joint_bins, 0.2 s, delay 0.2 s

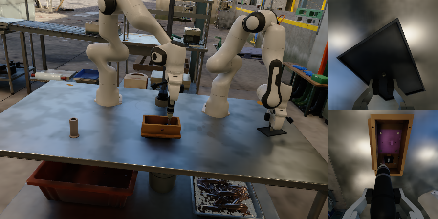R joints 18 13 31 124 -9 46 -41, 433 58 972, 0 0 -100, -99 -10 0, 34. L joints -36 19 -15 158 40 8 -184, 233 666 781, -2 -4 -100, 100 -7 -2, 14. Camera 1668 50 1460, -91 -2 -40, -6 99 9

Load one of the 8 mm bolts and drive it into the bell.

128 128 128 128 128 128 128 78 128 128 128 128 128 128 128 43
